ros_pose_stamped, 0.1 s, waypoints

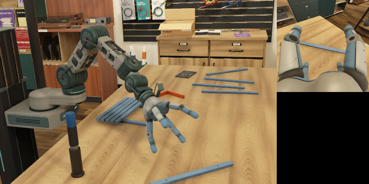R 783 -303 888, 68 -56 -47, -71 -37 -60, 160, tips 0 -93 157, 93 0 158, 0 93 158, -93 0 158. Base. Camera 1007 -1332 1400, -30 90 -32, 95 30 -5
pose: {position: {x: 0.7827, y: -0.3030, z: 0.8884}, orientation: {x: -0.647, y: 0.563, z: -0.515, w: 0.015}}
gripper: {position: 0.1604}
thumb: {thumb_x: 0.0000, thumb_y: -0.0931, thumb_z: 0.1574}
index: {index_x: 0.0929, index_y: 0.0000, index_z: 0.1577}
middle: {middle_x: 0.0000, middle_y: 0.0928, middle_z: 0.1576}
ring: {ring_x: -0.0929, ring_y: 0.0000, ring_z: 0.1577}
base: {forward: 0.0000, left: 0.0000, turn_left: 0.000}

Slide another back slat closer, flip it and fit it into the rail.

pose: {position: {x: 0.8082, y: -0.3243, z: 0.8823}, orientation: {x: -0.643, y: 0.561, z: -0.522, w: 0.020}}
thumb: {thumb_x: 0.0000, thumb_y: -0.0930, thumb_z: 0.1575}
index: {index_x: 0.0927, index_y: 0.0000, index_z: 0.1578}
middle: {middle_x: 0.0000, middle_y: 0.0926, middle_z: 0.1578}
ring: {ring_x: -0.0927, ring_y: 0.0000, ring_z: 0.1578}
base: {forward: 0.0000, left: 0.0001, turn_left: 0.000}
